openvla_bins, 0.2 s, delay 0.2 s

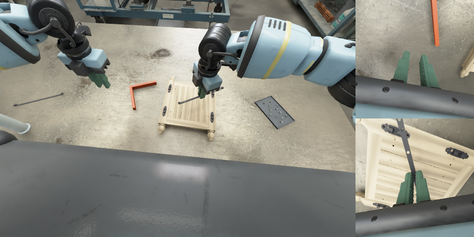R 97 -98 515, 0 45 89, 39 82 -42, 7. L -266 -123 451, 0 46 89, 99 13 -6, 20. Base. Head 5 63. Camera 1253, 0 -46 -89

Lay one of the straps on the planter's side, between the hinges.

133 117 135 128 145 162 15 128 128 128 128 128 128 45 128 128 128 128 128
